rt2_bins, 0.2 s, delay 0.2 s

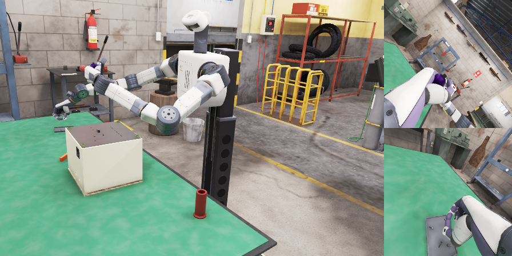R 728 -460 56, 20 18 -96, 80 -59 5, 0, tips 17 39 106, 19 52 108, 6 44 69, -10 41 61, -22 40 55. L 549 -100 423, -56 -82 9, -82 56 -11, 0, tips 35 -64 103, 20 -37 69, 5 -36 69, -9 -32 65, -22 -30 62. Base. Camera 834 1456 655, -44 -84 -32, -89 45 5

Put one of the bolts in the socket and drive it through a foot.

0 121 147 142 145 111 143 254 128 128 128 128 128 128 128 128 128 128 128 128 128 128 128 127 124 132 128 128 125 255 128 128 128 128 128 128 128 128 128 128 128 128 128 128 128 128 128 128
